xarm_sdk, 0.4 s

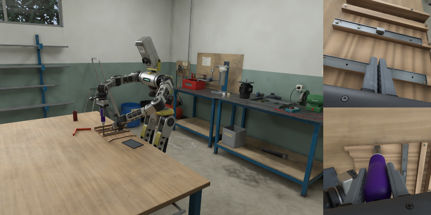R 548 52 194, 1 0 -100, 17 -98 0, 33. L 445 55 52, 0 -79 -62, -100 0 0, 3. Base. Camera 1187 1719 708, -57 -78 -25, -81 58 3
right.set_servo_cartesian([547.6, 52.0, 194.2, 180.0, -0.7, 10.1])
right.set_gripper_position(257)
left.set_servo_cartesian([445.1, 54.7, 51.6, 179.7, -51.9, -89.5])
left.set_gripper_position(21)
base.move(0.0, 0.0, 0.0)

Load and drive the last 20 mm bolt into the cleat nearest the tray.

right.set_servo_cartesian([547.7, 52.2, 186.3, 179.8, -0.8, 10.1])
right.set_gripper_position(183)
left.set_servo_cartesian([445.3, 54.7, 51.6, 179.7, -52.0, -89.5])
left.set_gripper_position(49)
base.move(0.1, 0.0, 0.0)
